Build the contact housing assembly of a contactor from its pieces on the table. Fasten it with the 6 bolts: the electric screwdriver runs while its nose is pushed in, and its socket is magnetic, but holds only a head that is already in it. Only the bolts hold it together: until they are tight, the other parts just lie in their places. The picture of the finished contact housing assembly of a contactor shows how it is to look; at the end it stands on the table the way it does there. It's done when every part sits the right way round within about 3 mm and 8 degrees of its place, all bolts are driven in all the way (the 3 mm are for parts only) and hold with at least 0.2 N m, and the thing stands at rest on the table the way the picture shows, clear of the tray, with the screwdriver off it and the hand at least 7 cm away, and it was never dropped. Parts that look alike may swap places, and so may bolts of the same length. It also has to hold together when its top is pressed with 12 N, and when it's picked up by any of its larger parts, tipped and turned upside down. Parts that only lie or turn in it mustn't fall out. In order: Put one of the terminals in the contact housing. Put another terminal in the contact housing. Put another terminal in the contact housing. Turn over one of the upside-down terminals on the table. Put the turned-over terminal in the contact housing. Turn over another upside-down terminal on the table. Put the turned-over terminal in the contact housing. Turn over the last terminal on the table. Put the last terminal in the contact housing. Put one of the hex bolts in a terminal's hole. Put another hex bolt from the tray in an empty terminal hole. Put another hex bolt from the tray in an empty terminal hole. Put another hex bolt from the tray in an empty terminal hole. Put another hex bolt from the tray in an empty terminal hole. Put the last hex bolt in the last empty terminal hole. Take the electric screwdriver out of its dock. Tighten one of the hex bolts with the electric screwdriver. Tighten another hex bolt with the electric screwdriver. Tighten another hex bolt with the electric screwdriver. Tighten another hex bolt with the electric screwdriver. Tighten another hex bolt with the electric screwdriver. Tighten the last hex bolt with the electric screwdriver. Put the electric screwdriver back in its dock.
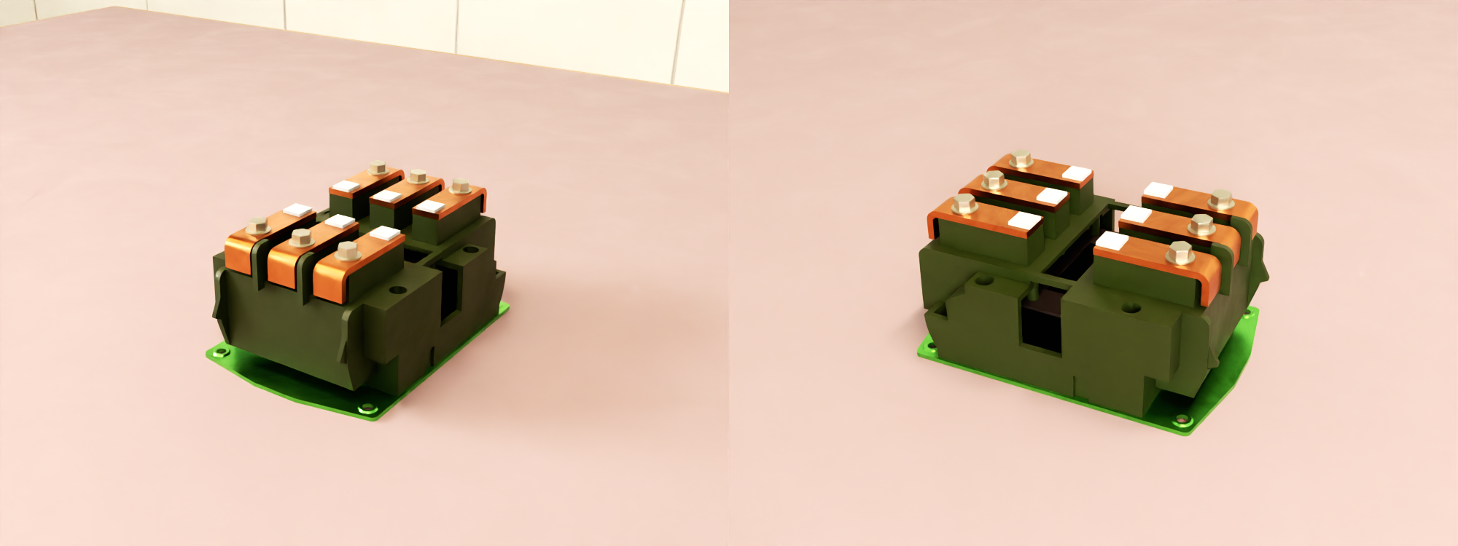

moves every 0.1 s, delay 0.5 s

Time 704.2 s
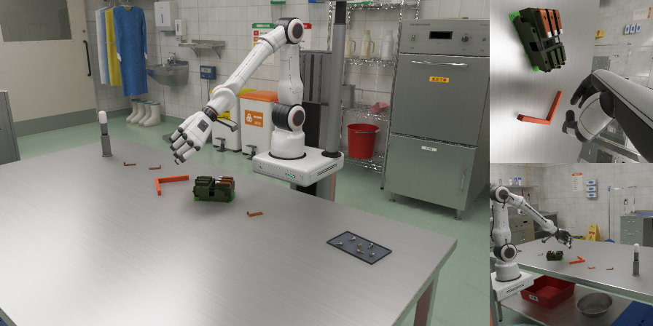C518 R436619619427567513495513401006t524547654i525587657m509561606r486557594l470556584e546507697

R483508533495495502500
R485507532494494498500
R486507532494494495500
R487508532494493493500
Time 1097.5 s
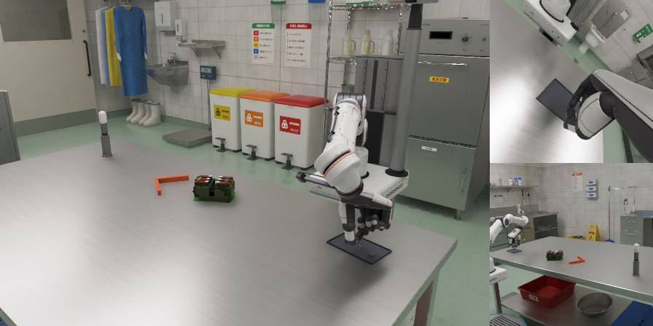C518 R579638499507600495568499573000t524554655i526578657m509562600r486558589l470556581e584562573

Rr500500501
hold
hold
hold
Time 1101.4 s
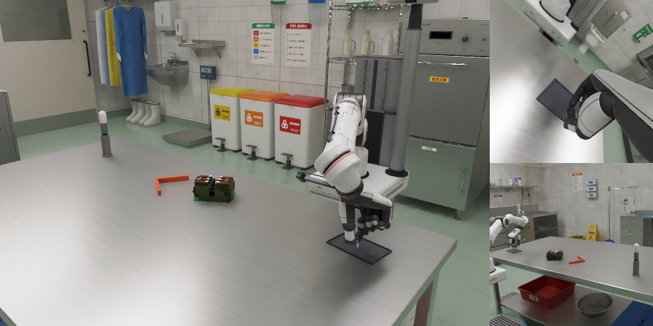C518 R579638499507600495568499573000t524555655i526579657m509561601r486558591l469556582e584562573

R499494502i500498499r500500499
R497490503500499500500l501500499
R494488506
R491485511500499500500
R484483517500498500500
R476481524500497499500
R468481531500497499500
R462482536500496499500
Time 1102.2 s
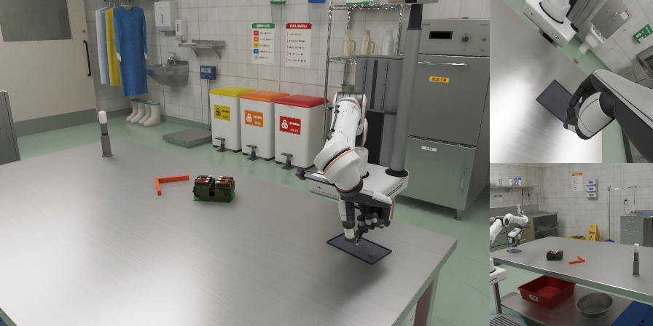C518 R578635500507600495567499574000t524555655i526578657m509561601r486558590l470556581e583561574

R461485538501495500500
R461488538502495500500
R461490537502496500500
R460491538501496499500
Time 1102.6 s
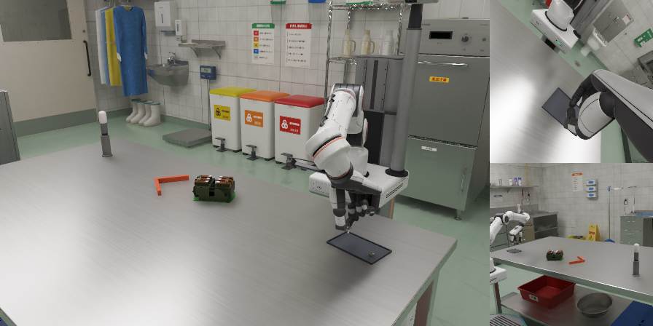C518 R570628507508599494565499576000t524555655i526578657m509561601r486558590l470556581e580551581

R461492538501495499500
R462492538502495500500
R462493538502495500500
R461494537501496500500
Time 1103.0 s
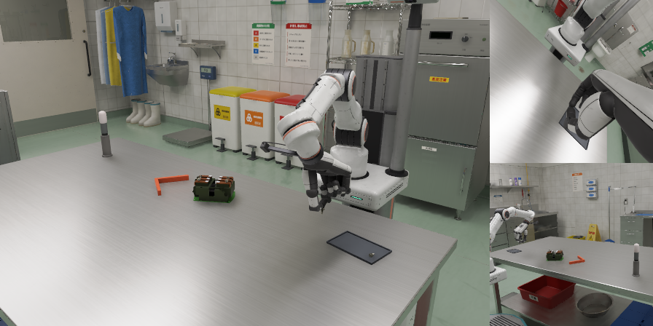C518 R555622520509599493560500580000t524555655i526578657m509561601r486558590l470556581e577545588

R461495537501496500500
R460495537501495500500
R460496537501495500500
R460497538501495500500
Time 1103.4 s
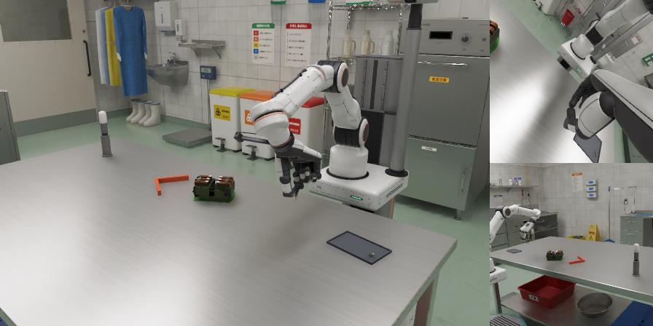C518 R536618538511599494554499584000t524555655i526578657m509561601r486558590l470556581e570538598

R462498538501495500500
R461498538501495500500
R460499537501496500500
R459500537501496500500
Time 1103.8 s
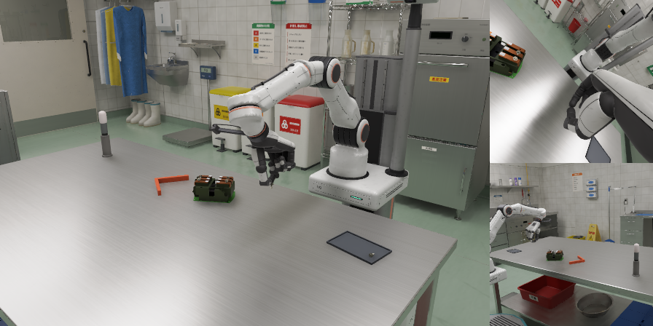C518 R521616551512599494549499587000t524555655i526578657m509561601r486558590l470556581e566537602

R460500536501495500500
R460501536501495500500
R459502538501495500500
R461504537500495500500
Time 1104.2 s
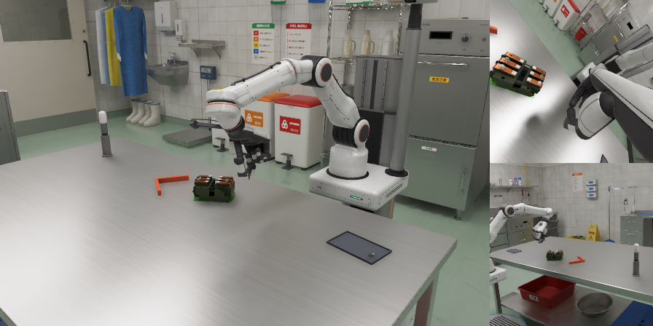C518 R503615568514599495542498591000t524555655i526578657m509561601r486558590l470556581e560537608

R462505535500496501500
R467507531500496501500
R473508525501496501500
R481509517
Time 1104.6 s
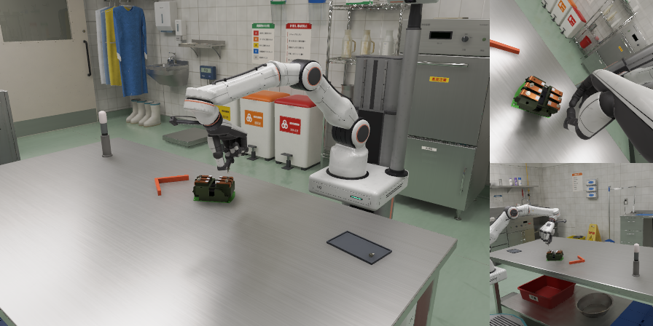C518 R485615583516599497536497593000t524555655i526578657m509561601r486558590l470556581e552541612

R488509510500499501500
R494507505500499501500
R497505502
R500502500
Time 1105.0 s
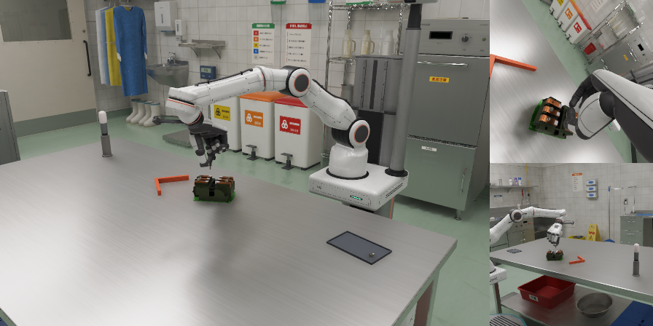C518 R468618599518598498529497596000t524555655i526578657m509561601r486558590l470556581e542549617

hold
R501499500500500501500
hold
hold
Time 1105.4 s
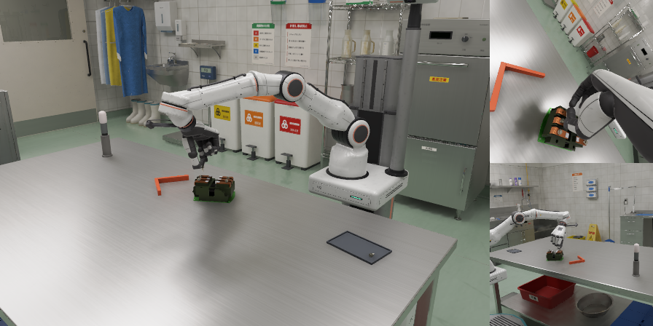C518 R463622603518598498528497596000t524555655i526578657m509561601r486558590l470556581e540551617

hold
hold
hold
hold
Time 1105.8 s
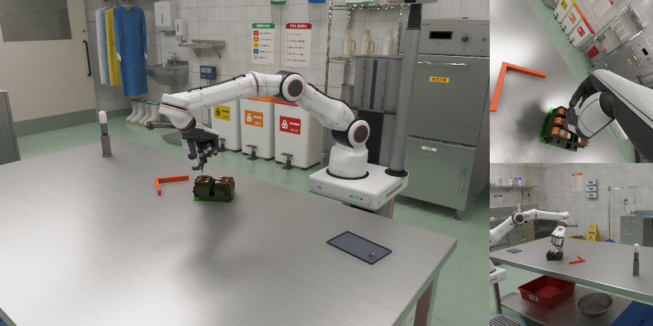C518 R463623603517599499528497596000t524555655i526578657m509561601r486558590l470556581e540551617

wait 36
R501499500500497500500
R500499500499491499500
R500499500499485499500
R500500500499480499500
R501499499499476499500
R501499498499475499500
R501499498499474500500
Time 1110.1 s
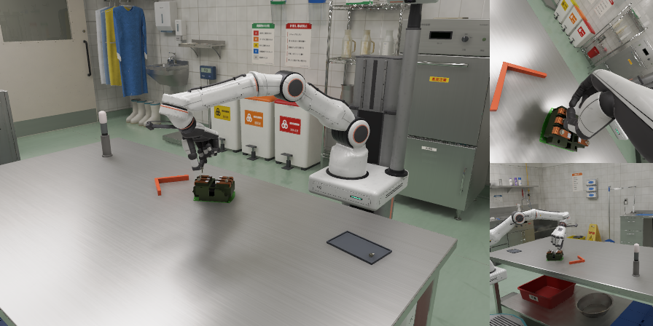C518 R463623603517599499524497597000t524555655i526578657m509561601r486558590l470556581e541550617

R501500498499474500500
R501499498499474500500
R501499499499474501500
R502499499499474501500
